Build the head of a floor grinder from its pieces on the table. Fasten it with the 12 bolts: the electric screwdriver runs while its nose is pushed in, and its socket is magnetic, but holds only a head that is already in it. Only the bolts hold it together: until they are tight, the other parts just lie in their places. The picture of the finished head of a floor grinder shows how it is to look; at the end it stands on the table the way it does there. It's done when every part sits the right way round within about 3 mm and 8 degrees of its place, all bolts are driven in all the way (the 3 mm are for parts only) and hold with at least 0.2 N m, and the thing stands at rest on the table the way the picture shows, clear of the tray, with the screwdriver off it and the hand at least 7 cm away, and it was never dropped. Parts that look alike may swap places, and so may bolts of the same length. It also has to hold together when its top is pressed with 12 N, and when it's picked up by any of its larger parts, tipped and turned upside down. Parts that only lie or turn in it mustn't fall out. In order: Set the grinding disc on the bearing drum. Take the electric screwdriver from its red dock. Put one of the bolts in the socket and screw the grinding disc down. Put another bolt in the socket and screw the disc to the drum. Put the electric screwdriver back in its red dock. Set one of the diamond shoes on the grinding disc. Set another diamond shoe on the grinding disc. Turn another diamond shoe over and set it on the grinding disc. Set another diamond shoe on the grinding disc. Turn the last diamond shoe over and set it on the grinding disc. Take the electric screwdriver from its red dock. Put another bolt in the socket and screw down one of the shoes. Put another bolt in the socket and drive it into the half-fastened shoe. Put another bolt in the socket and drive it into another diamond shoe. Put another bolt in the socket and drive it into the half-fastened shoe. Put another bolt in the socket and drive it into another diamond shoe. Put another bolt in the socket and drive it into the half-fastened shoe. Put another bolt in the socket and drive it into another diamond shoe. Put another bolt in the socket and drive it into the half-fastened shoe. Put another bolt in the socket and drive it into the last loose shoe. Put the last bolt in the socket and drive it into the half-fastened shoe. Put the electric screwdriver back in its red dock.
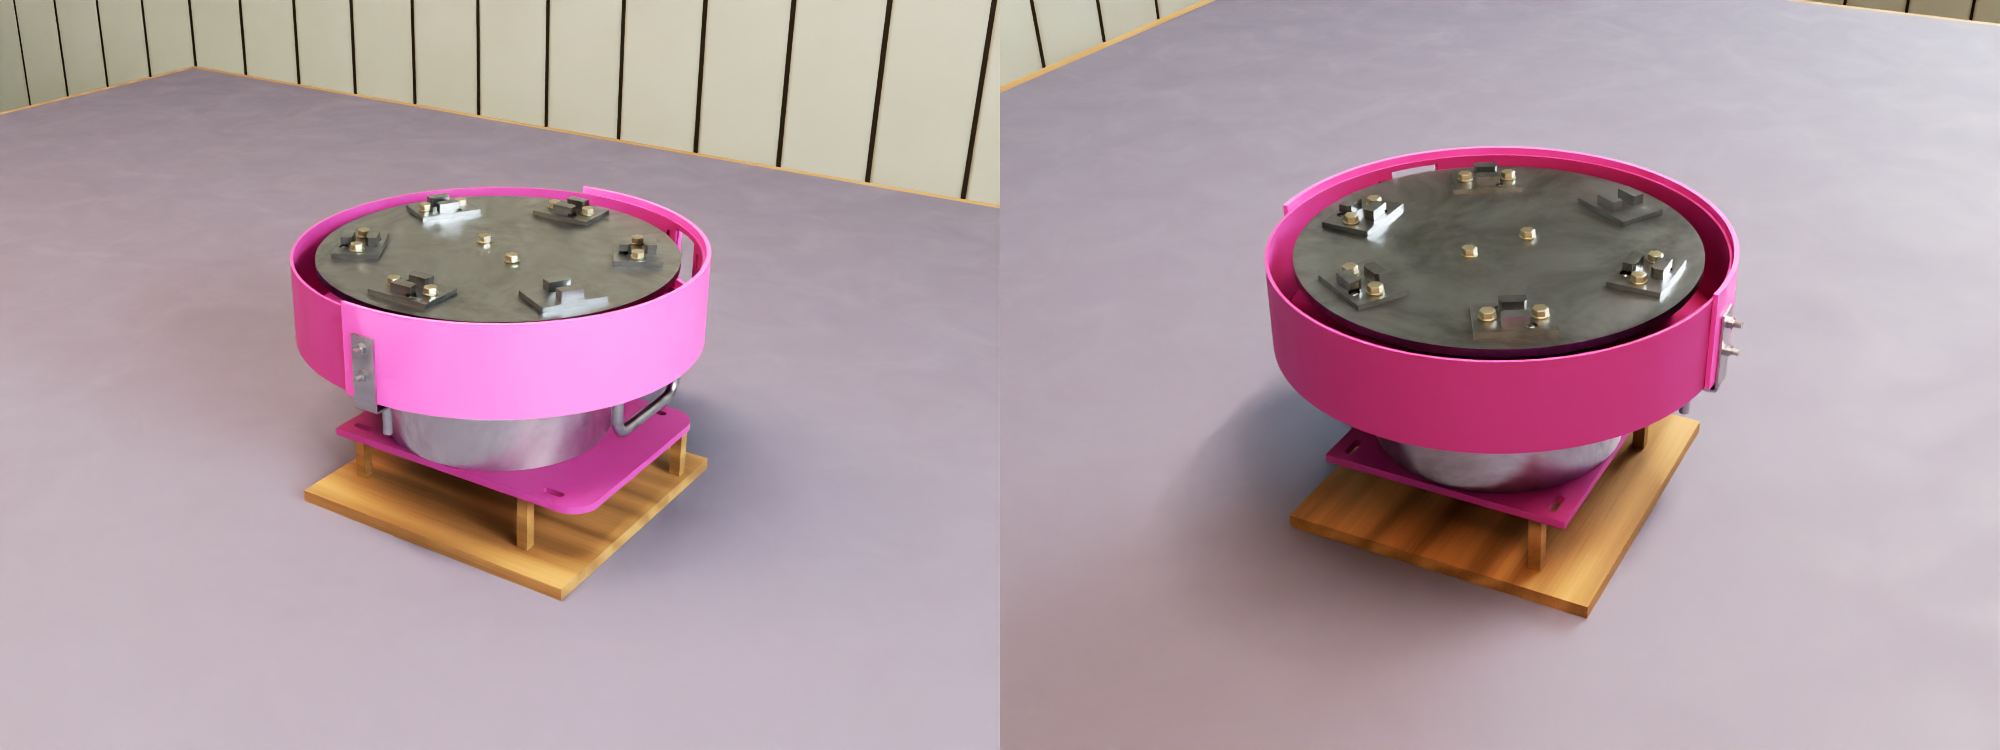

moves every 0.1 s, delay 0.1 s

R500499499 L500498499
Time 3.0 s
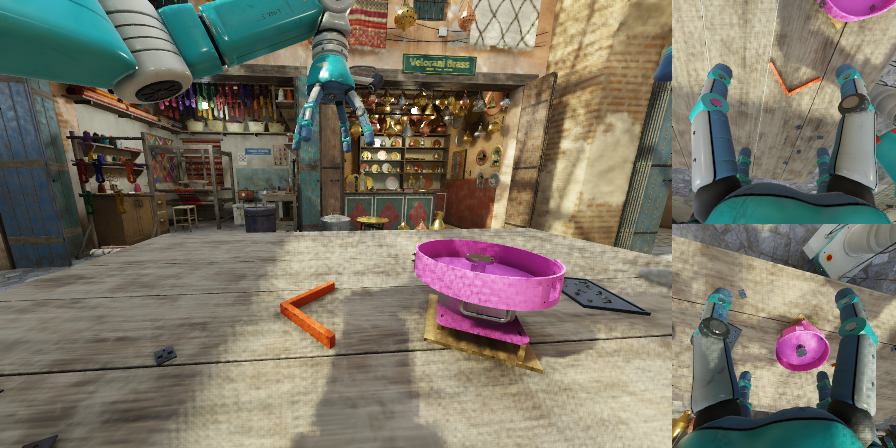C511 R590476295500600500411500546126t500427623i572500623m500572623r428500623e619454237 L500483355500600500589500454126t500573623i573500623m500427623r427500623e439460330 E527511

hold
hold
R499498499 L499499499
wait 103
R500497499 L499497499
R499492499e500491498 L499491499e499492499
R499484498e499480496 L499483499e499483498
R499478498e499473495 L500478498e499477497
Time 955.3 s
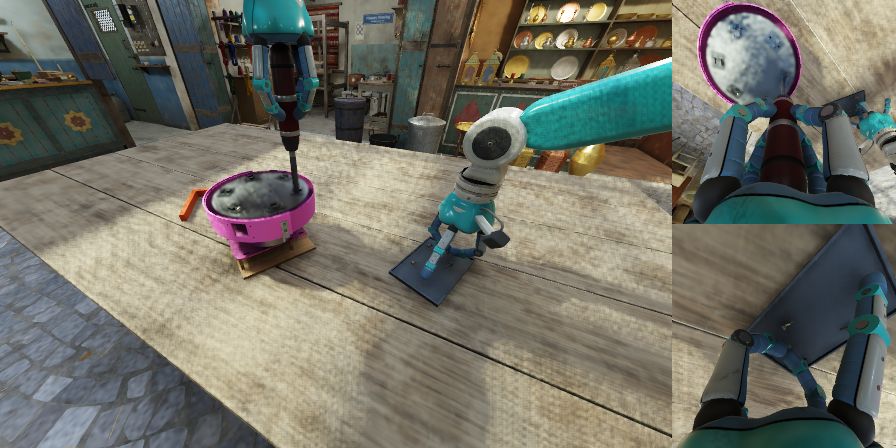C537 R557575328501600500433500575000t500494610i589500615m500505611r411500614e600488281 L485515340501600499547501589023t500518622i520500622m500482622r484500622e421453306 E507537

Rt500507495r506500504 Lt502476485i465498475m508533477r529498481
Rm500489491r506500503 Lt502476485i465498476m508533477r529498481
Ri496500502r505500503 Lt502476485i465498476m508533477r529498481
Ri496500502r505500503 Lt502476485i465498476m508533477r529498481
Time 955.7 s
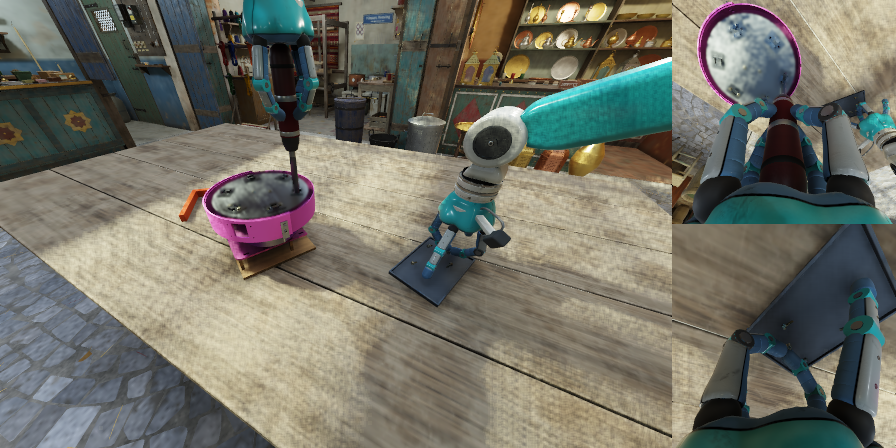C537 R557575328500600500433500575000t500495610i584500618m500506611r418500619e600488281 L485515340501600499546501589023t500518622i520500622m500482622r484500622e421453306 E507537

Ri496500502r505500502 L499504499t502476485i465498476m508533477r529498481
Ri496500502r503500501 Lt502476485i465498476m508533477r529498481
Ri496500502r502500501 Lt502476485i465498476m508533477r529498481
Ri496500502r502500501 Lt502476485i465498476m508533477r529498481
Lt502476485i465498476m508533477r529498481
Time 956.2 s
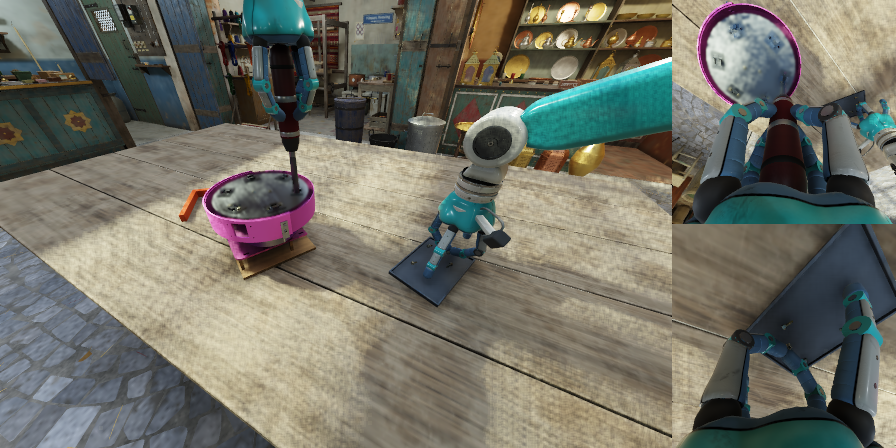C537 R557575328500600500433500575000t500495611i577500621m500506611r423500621e600488281 L485515340501600499547501588023t500518622i520500622m500482622r484500622e421454306 E507537

Ri498500501 Lt502476485i465498476m508533477r529498481
Lt502476485i465498476m508533477r529498481
Lt502476485i465498476m508533477r529498481
Lt502476485i465498476m508533477r529498481
Lt502476485i465498476m508533477r529498481
Lt502476485i465498476m508533477r529498481
Lt502476485i465498476m508533477r529498481
Lt502476485i465498476m508533477r529498481
Lt502476485i465498476m508533477r529498481
Lt502476485i465498476m508533477r529498481
Lt502476485i465498476m508533477r529498481
Lt502476485i465498476m508533477r529498481
Lt502476485i465498476m508533477r529498481
Lt502476485i465498476m508533477r529498481
Lt502476485i465498476m508533477r529498481
R499497500500501500500 L500502499t502476485i465498476m508533477r529498481
R498493499500504500500 L500500499t502476485i465498476m508533477r529498481
R497487498500510500500 L499497499t502476485i465498476m508533477r529498481
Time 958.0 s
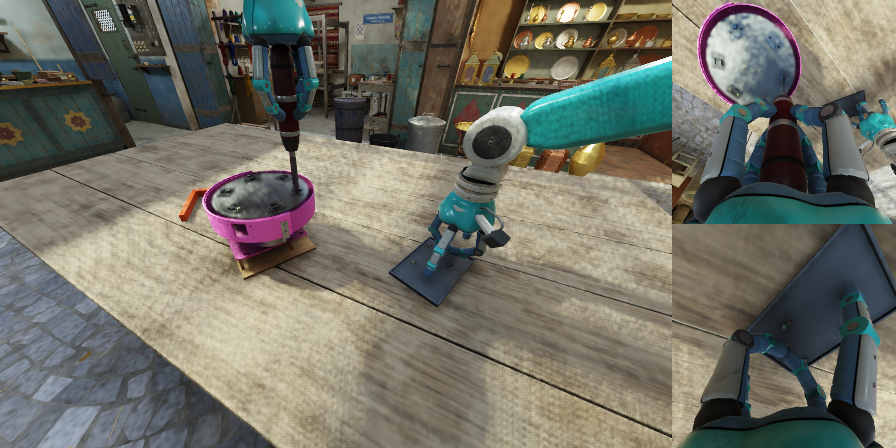C537 R556574328500600500434500575000t500495611i576500622m500506611r425500622e600488281 L485515340501600499547501589023t500518622i520500622m500482622r484500622e421454306 E507537

R496483496500520500500 L499492498t502476485i465498476m508533477r529498481
R493481493500531500500 L499484498t502476485i465498475m508533476r529498480
R490481490500541500500e503490501 L500472498500501499500t502476485i463498473m508534476r529498480
R487483488500545501500 L500467496501504498500t502476485i463498473m508534476r529498480
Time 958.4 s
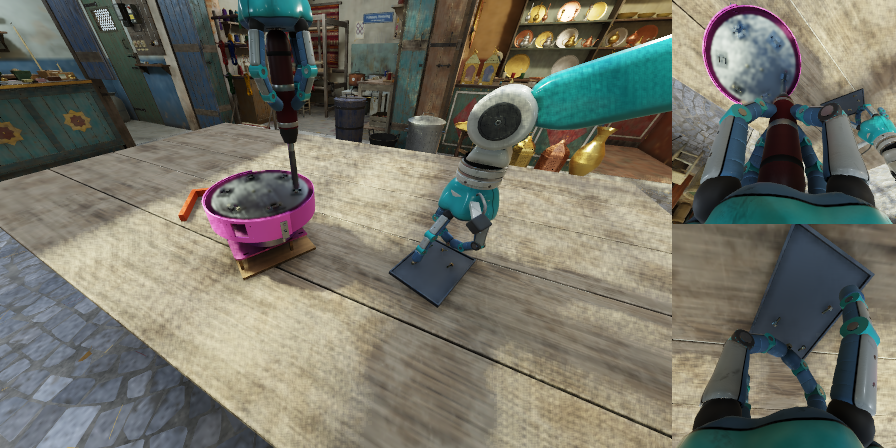C537 R554567326500600500466500594000t500495611i576500622m500506611r425500622e602484281 L485510340501600498547501588023t500518622i520500623m500482622r484500622e421452305 E507537

R487485488499539504500 L501469491501510496500t502476485i464498474m508534476r529498481
R488488489499529508500 L502476485501517492500t502476485i464498475m508534476r529498481
R489490488499517512500 L503485479502524489500t502476485i464498474m508534476r529498480
R489490488499508515500 L504493476504528487500t502476485i464498474m508534476r529498481
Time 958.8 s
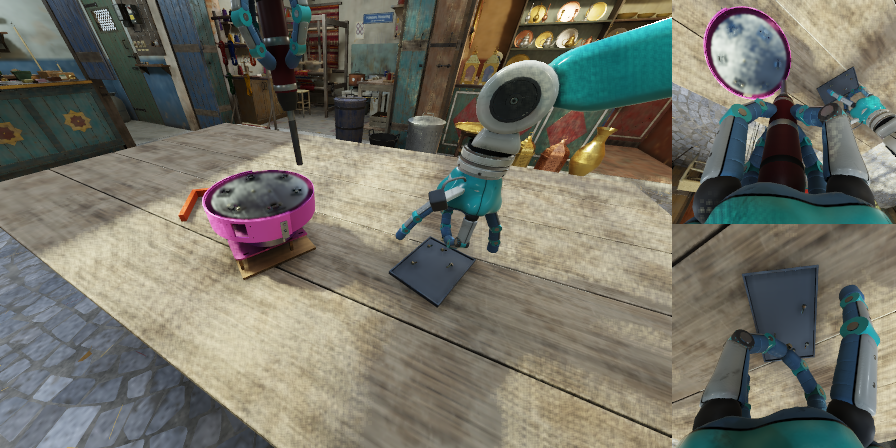C537 R548562321492600500518501598000t500495611i576500622m500506611r425500622e605482280 L486499335510600499563495578023t500518622i520500623m500482622r483500622e417447303 E507537

R490491489499503517500 L505497474506530486500t502476485i464498474m508534476r529498481
R491492491500500518500e519506486 L505499474507531486500t502476485i464498474m508534476r529498481
R491492490500500518500 L504498474509531486500t502476485i464498474m508534476r529498481
R491492489500500517500 L503496473510530485500t502476485i464498474m508534476r529498481
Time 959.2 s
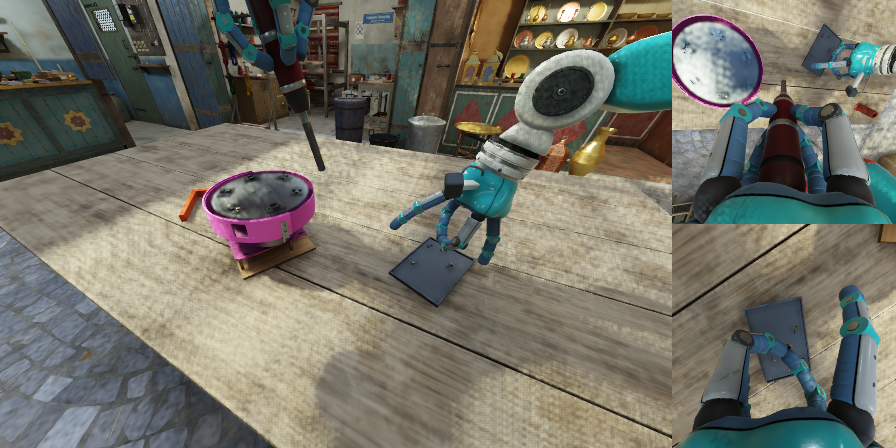C537 R543559317467594500521507598000t500495610i576500622m500506611r425500622e613485274 L488499324529596499588473540023t500518622i520500622m500482622r484500622e405451301 E507537

R490492488500500518500 L502497472512529485500t502476485i464498474m508534476r529498481
R490492488500500518500 L502499473513528486500t502476485i464498474m508534476r529498481
R490492488500500518500 L503501474514527486500t502476485i464498474m508534476r529498481e479512490
R489492488501500518500 L503506476514524487500t502476485i464498474m508534476r529498481
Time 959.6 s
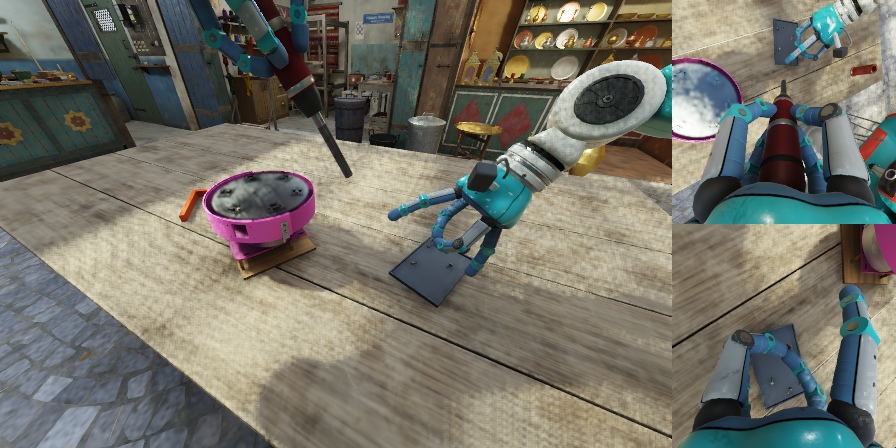C537 R538556312443582500518513597000t500495610i576500622m500506611r425500622e620490267 L490499313549587499587451493023t500518622i520500622m500482622r484500622e394457297 E507537

R489492489501500518500 L503516481512518490500t502476485i464498473m508534475r529498480
R489493489500500517500 L505526487508512494500t502476485i463498473m508534475r529498480
R490492491500500516500 L510533493504506497500t502476485i464498474m508534476r529498481
R492493492500500514500 L516534495502502499500t502476485i464498474m508534476r529498481
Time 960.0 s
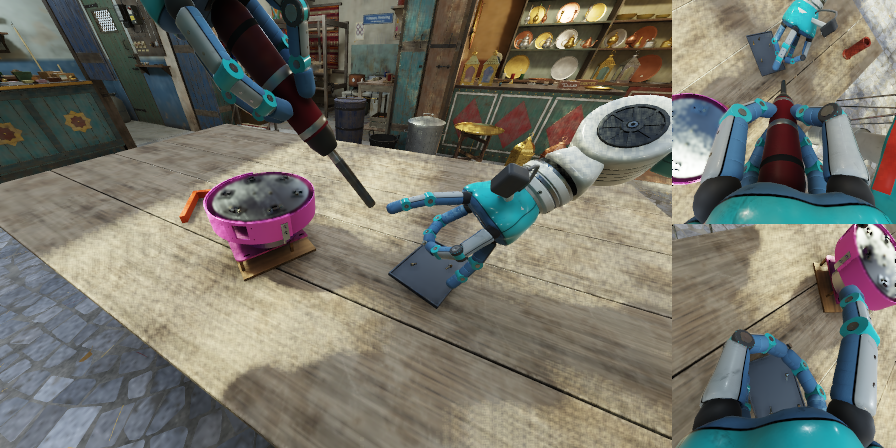C537 R533553308423564501515516598000t500495610i576500622m500506611r425500622e624499259 L492509306560580499575443465023t500518622i520500622m500482622r484500622e389466295 E507537

R495495495500500510500 L523525496t502476485i464498474m508534475r529498480
R497496497500500506500 L527515497500500500500t502476485i464498474m508534476r529498481
R498497498 L524506500t502476485i464498473m508534475r529498480
L519500502t502476485i464498473m508534475r529498480
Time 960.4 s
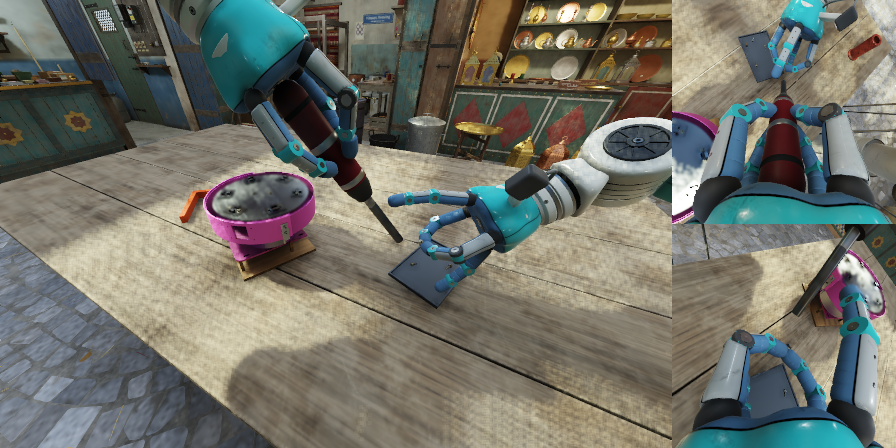C537 R531551306416554501512518598000t500495610i576500622m500506611r425500622e624505255 L502520305560580498574443464023t500518622i520500622m500482622r484500622e397474299 E507537

L512497502t502476485i464498473m508534475r529498480
L506497501t502476485i464498474m508534476r529498481
Lt502476485i464498474m508534476r529498481
Lt502476485i464498473m508534475r529498480
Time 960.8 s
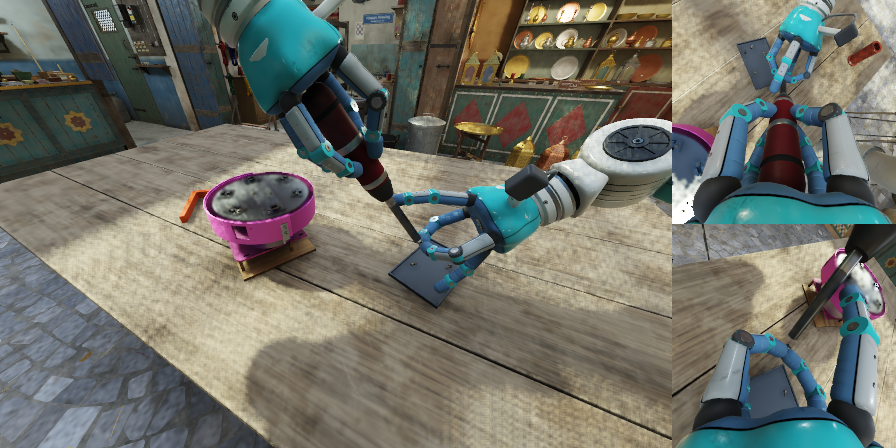C537 R530551306416554501512518598000t500495610i576500622m500506611r425500622e624506254 L507520306560580498574443464023t500518622i520500622m500482622r484500622e403475302 E507537

Lt502476485i464498473m508534475r529498480
Lt502476485i464498473m508534475r529498480
Lt502476485i464498473m508534475r529498480
Lt502476485i464498473m508534475r529498480
Lt502476485i464498473m508534475r529498480
Lt502476485i464498473m508534475r529498480
Lt502476485i464498473m508534475r529498480
Lt502476485i464498473m508534475r529498480
Lt502476485i464498473m508534475r529498480
Lt502476485i464498473m508534475r529498480
Lt502476485i464498473m508534475r529498480
Lt502476485i464498473m508534475r529498480
Lt502476485i464498473m508534475r529498480
L500498499t502476485i464498473m508534475r529498480
Rm500488490 L501500500t502476485i464498473m508534475r529498480
L501501501t502476485i464498473m508534475r529498480
L501501501t502476485i464498473m508534475r529498480
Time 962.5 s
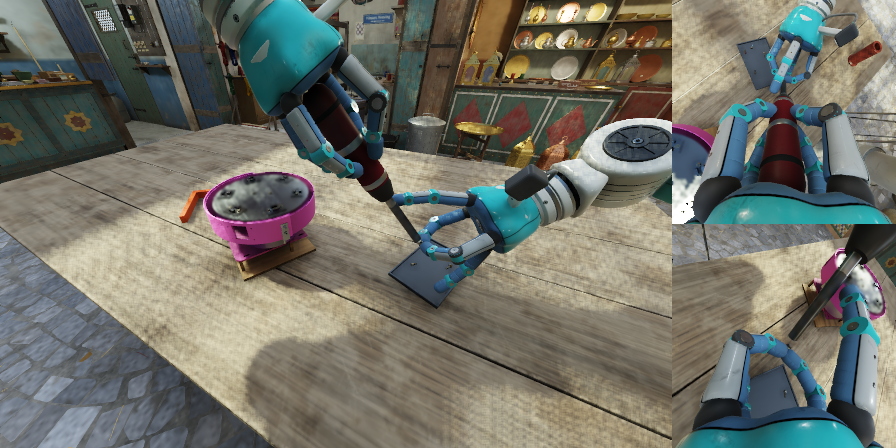C537 R530551306416554501512518598000t500495610i576500622m500506611r425500622e624506255 L507521306560580499574443464023t500518622i520500622m500482622r484500622e403475302 E507537

R500498499 L502501500t502476485i464498473m508534475r529498480
Lt502476485i464498473m508534475r529498480
L501498499t502476485i464498473m508534475r529498480
L501497500t502476485i464498473m508534475r529498480
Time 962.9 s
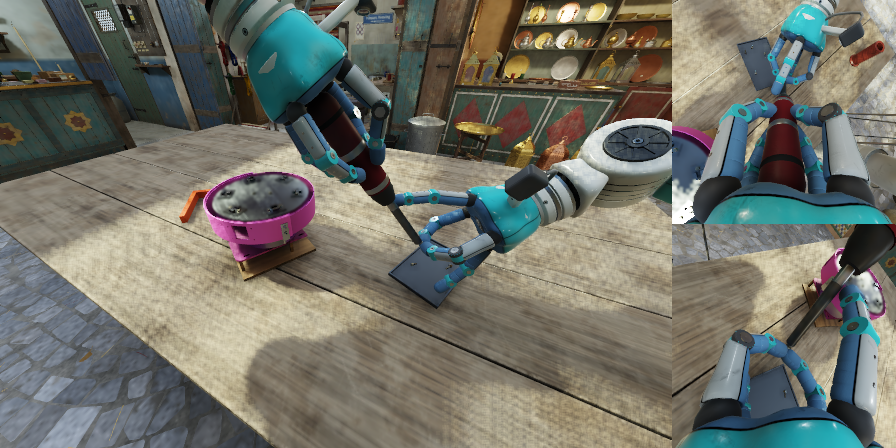C537 R530551306416554501512518598000t500495610i576500622m500506611r425500622e624506254 L508522306560580499574443464023t500518622i520500622m500482622r484500622e404476302 E507537

L501497501t502477485i464498473m508534475r529498480
L501497501t502477485i464498473m508534475r529498480
Lt502477485i464498473m508534475r529498480
L500497500t502476485i464498473m508534475r529498480
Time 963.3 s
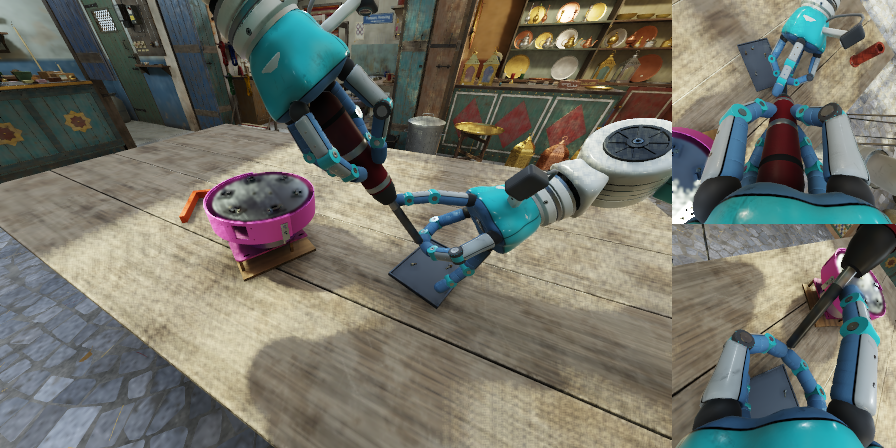C537 R530551306416554501512518598000t500495610i576500622m500506611r425500622e624506254 L509522307560580498574443464023t500518622i520500622m500482622r484500622e404476302 E507537

Lt502476485i464498473m508534475r529498480
Lt502477485i464498473m508534475r529498480
Lt502477485i464498473m508534475r529498480
Lt502477485i464498473m508534475r529498480
Lt502477485i464498473m508534475r529498480
Lt502477486i464498474m508534475r529498481
Lt502477486i464498474m508534475r529498481
Lt502477485i464498473m508534475r529498481
Lt502477485i463498473m508534475r529498481
Lt502477485i464498473m508534475r529498481
Lt502477486i464498474m508534475r529498481
L499498498t502477486i464498474m508534475r529498481
L499499497t502477486i464498473m508534475r529498481
Lt502477486i464498473m508534475r529498481
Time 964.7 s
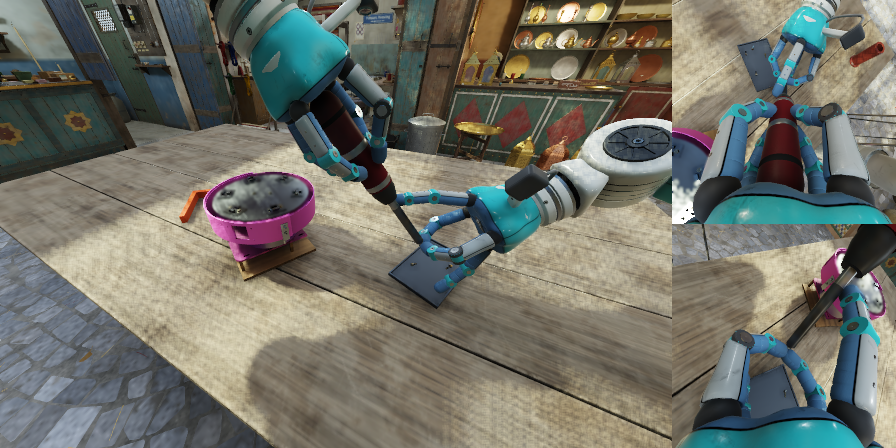C537 R530551306416554501512518598000t500495610i576500622m500506611r425500622e624506254 L509522307560580498574443464023t500518622i520500623m500482622r484500622e404476302 E507537

Lt502477486i464498474m508534475r529498481
L501498499t502477486i464498474m508534475r529498481
L501498500t502477486i464498474m508534475r529498481
Lt502477486i464498474m508534475r529498481
Lt502477486i464498474m508534475r529498481
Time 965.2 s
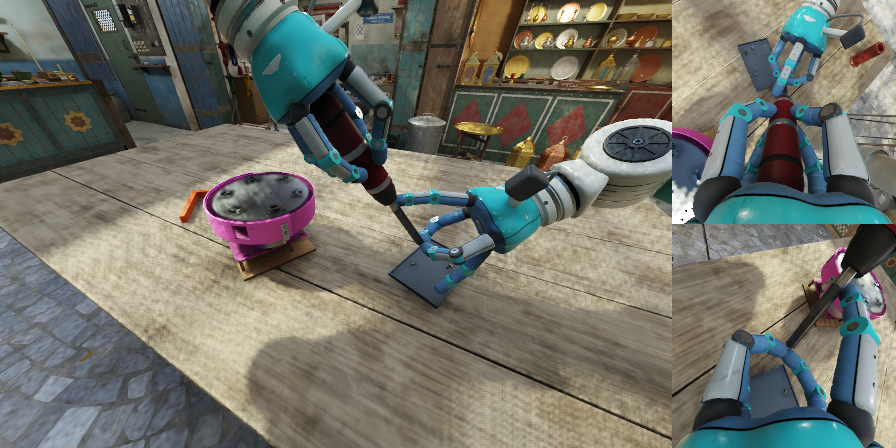C537 R531551306416554501512518598000t500495610i576500622m500506611r425500622e624506254 L509522307560580499574443464023t500518622i520500623m500482622r484500622e404477302 E507537

Lt502477486i464498474m508534475r529498481
Lt502477486i464498474m508534475r529498481
Lt502477486i464498474m508534475r529498481
Lt502477486i464498474m508534475r529498481
Lt502477486i464498474m508534475r529498481
Lt502477486i464498474m508534475r529498481
Lt502477486i464498473m508534475r529498481
Lt502477486i464498473m508534475r529498481
Rt500506496 Lt502477486i464498474m508534475r529498481
Lt502477486i464498474m508534475r529498481
Lt502477486i464498474m508534475r529498481
L501498499497496500500t502477486i464498473m508534475r529498481e500498501
L501498499493490500500t502477486i464498473m508534475r529498481
L501498499487483500500t502477486i464498474m508534475r529498481
L501497499482477500500t502477486i464498474m508534475r529498481
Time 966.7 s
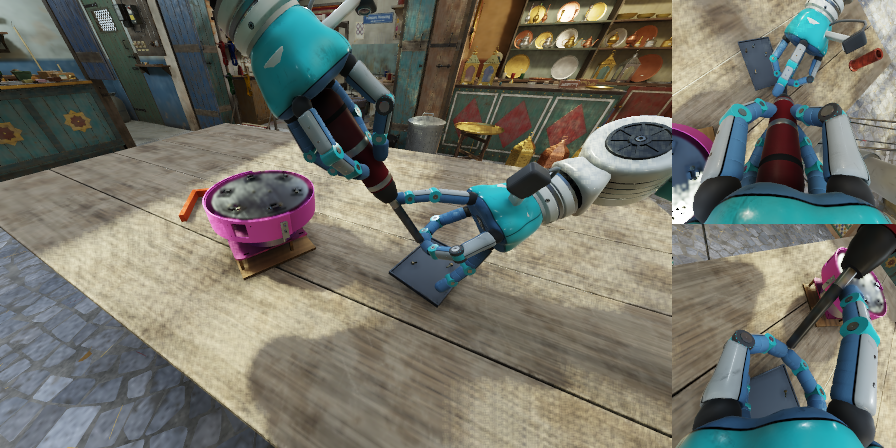C537 R531551306416554501512518598000t500495611i576500622m500506611r425500622e624505255 L509521307560580498576442472023t500518622i520500622m500482622r484500622e405475302 E507537

L500498499479473500500t502477486i464498474m508534475r529498481
L500498499479472500500t502477486i464498474m508534475r529498481
Rm500488489 L500498499479472501500t502477486i464498474m508534475r529498481
L500497499479473501500t502477486i464498474m508534475r529498481
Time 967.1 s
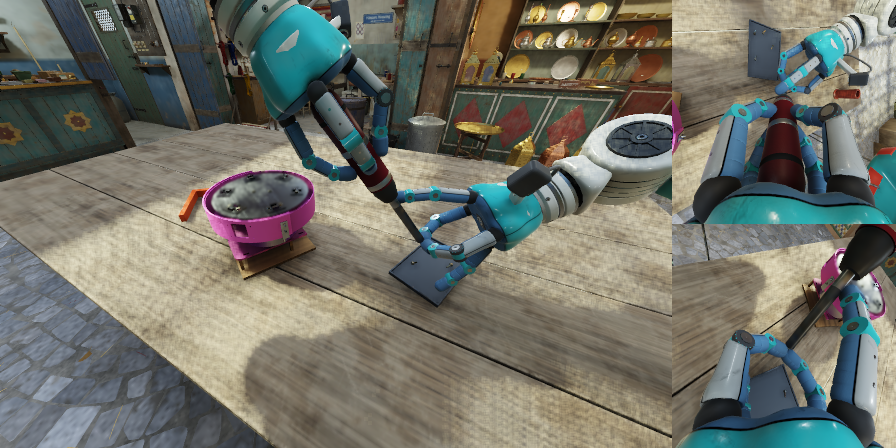C537 R530550306416554501512518598000t500495611i576500622m500506611r425500622e624505255 L509521307561579498578441521023t500518622i520500623m500482622r484500622e404477302 E507537

L500497500479473500500t502477486i464498474m508534475r529498481e500500500
L500497500482476500500t502477486i464498474m508534475r529498481
L500497500492489500500t502477486i464498474m508534475r529498481
L500498499503503500500t502477486i464498474m508534475r529498481
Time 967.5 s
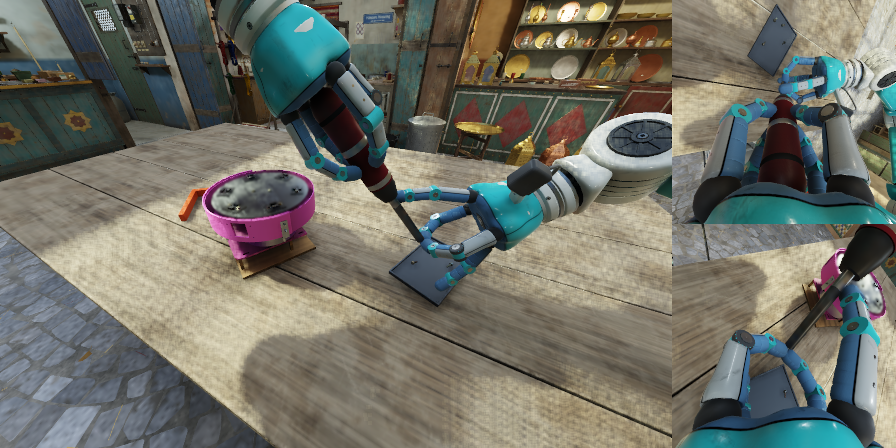C537 R530550306416554501512518598000t500495611i576500622m500506611r425500622e625505255 L509521307561579498561455565023t500518622i520500623m500482622r484500622e405478302 E507537

L500498499501501500500t502477486i464498474m508534475r529498481
L500497499495493500500t502477486i464498474m508534475r529498481
L500497499496495500500t502477486i464498474m508534475r529498481
L500498499502502500500t502477486i464498474m508534475r529498481
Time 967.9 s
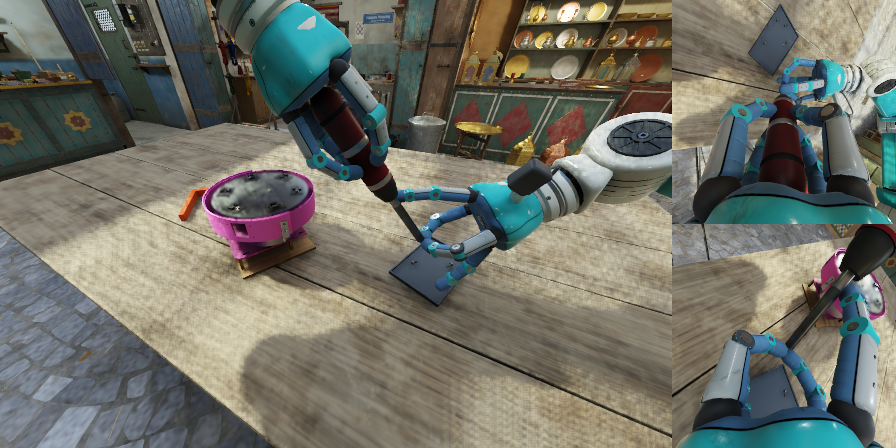C537 R530550306416554501512518598000t500495611i576500622m500506611r425500622e625505255 L509521307561579498559457569023t500518622i520500623m500482622r484500622e405478302 E507537

L500498499t502477486i464498474m508534475r529498481
Lt502477486i464498474m508534475r529498481
Lt502477486i464498474m508534475r529498481
Lt502477486i464498474m508534475r529498481
Lt502477486i464498474m508534475r529498481
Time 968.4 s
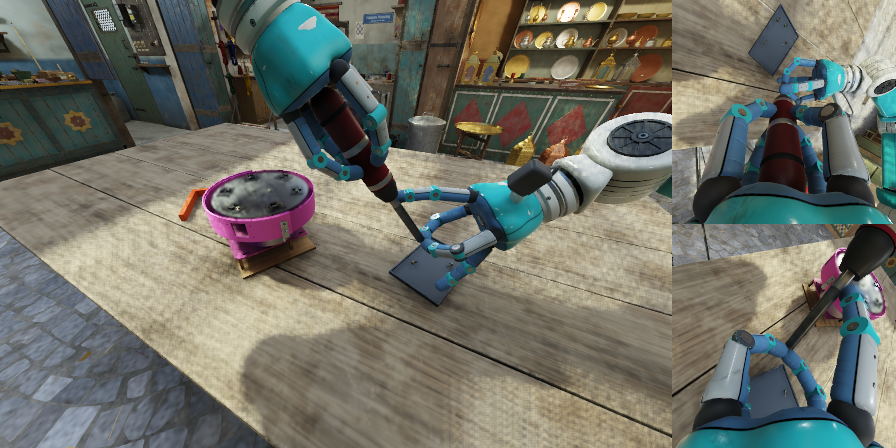C537 R530550306416554501512518598000t500495611i576500622m500506611r425500622e625505255 L510521307561579498560456567023t500518622i520500622m500482622r484500622e405478302 E507537

Lt502477486i464498474m508534475r529498481
Lt502477486i464498474m508534475r529498481
Lt502477486i464498474m508534475r529498481
Lt502477486i464498474m508534475r529498481
Lt502477485i464498473m508534475r529498481
Lt502477485i464498473m508534474r529498481
Lt502477486i464498474m508534475r529498481
Lt502477486i464498474m508534475r529498481
Rm500487489 Lt502477485i464498473m508534475r529498481
Lt502477485i464498473m508534475r529498481
Lt502477485i464498473m508534475r529498481
Lt502477486i464498474m508534475r529498481
Lt502477486i464498474m508534475r529498481
Lt502477485i464498473m508534475r529498481
Lt502477485i464498473m508534475r529498481
Lt502477485i464498473m508534475r529498481
Lt502477485i464498473m508534475r529498481
Lt502477485i464498473m508534475r529498481
Lt502477485i464498473m508534475r529498481
Lt502477485i464498473m508534475r529498481
Lt502477485i464498473m508534475r529498481
Lt502477485i464498473m508534475r529498481
Lt502477485i464498473m508534475r529498481
Lt502477485i464498473m508534475r529498481
Lt502477485i464498473m508534475r529498481
Rt500505496 Lt502477485i464498473m508534475r529498481
Rm500487488 Lt502477485i464498473m508534475r529498481
Lt502477485i464498473m508534475r529498481
Lt502477485i464498473m508534475r529498481
R500497498 Lt502477485i464498473m508534475r529498481
Lt502477485i464498473m508534475r529498481
R500497499 Lt502477485i464498473m508534475r529498481
Lt502477485i464498473m508534475r529498481
R499497499 Lt502477485i464498473m508534475r529498481
Rt500503498m500492494 Lt502477485i464498473m508534475r529498481
Rt500501500m500499500 Lt502477485i464498473m508534475r529498481
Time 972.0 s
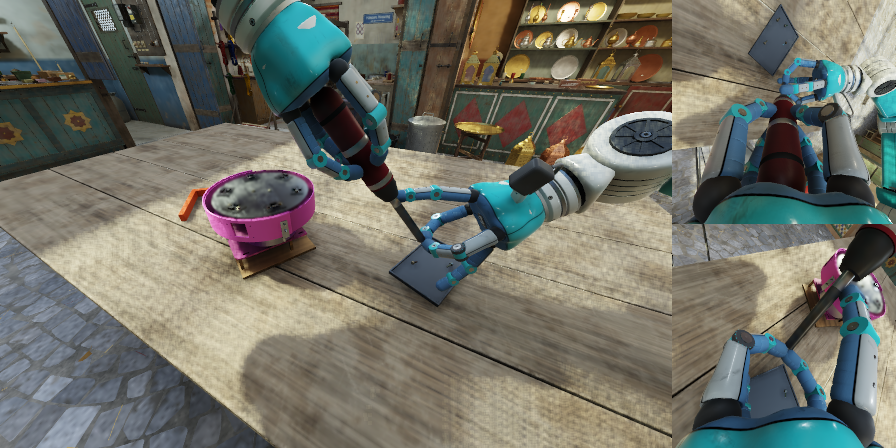C537 R531550306416554501512518598000t500495611i576500622m500506611r425500622e625505254 L509521307561579498560456567023t500518622i520500622m500482622r484500622e405478302 E507537

Rt500499500m500501500 Lt502477485i464498473m508534475r529498481
Rt500497500m500503500 Lt502476485i464498473m508534475r529498481
Rt500496499m500503499 Lt502476485i464498473m508534475r529498481
Rt500497500 Lt502477485i464498473m508534475r529498481
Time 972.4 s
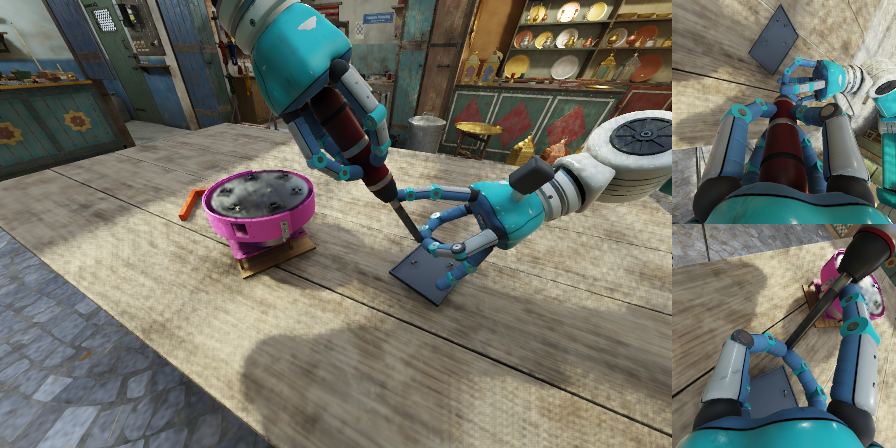C537 R530550306416554501512518598001t500494611i576500622m500508611r425500622e625505255 L509521307561580498560456567023t500518622i520500622m500482622r484500622e405478302 E507537

Rt500498500m500502499 Lt502477485i464498473m508534475r529498481
Rm500501500 Lt502477485i464498473m508534475r529498481
Rt500499500m500501500 Lt502477485i464498473m508534475r529498481
Lt502477485i464498473m508534475r529498481
Lt502477485i464498473m508534475r529498481
R502498499 Lt502477485i464498473m508534475r529498481
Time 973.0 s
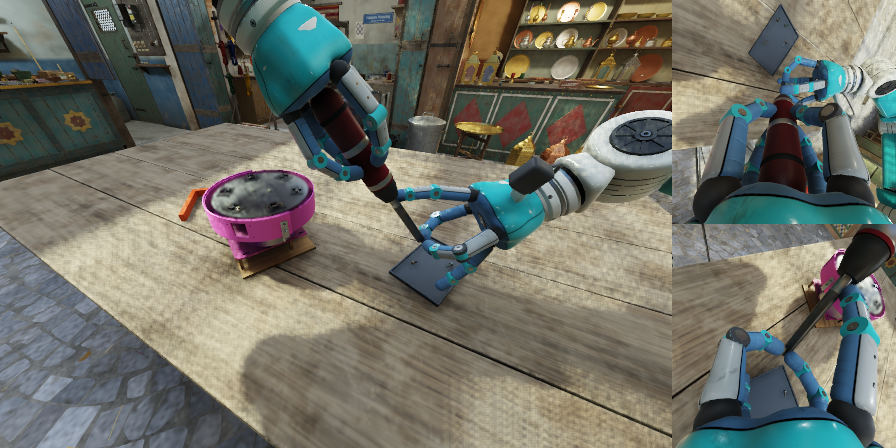C537 R530550306416554501512518598006t500491610i576500622m500510611r425500622e625505255 L510521307561579498560456567023t500518622i520500622m500482622r484500622e405478302 E507537

R506497499 L498497500t502477485i464498473m508534475r529498481
R512496499e506494496 L495497500t502477485i464498473m508534475r529498481
R516495500501499499500 L489495499t502477485i464498473m508534475r529498481
R521496502501499497500t500499500i508500495r491500496 L481493499t502477485i464498473m508534475r529498481
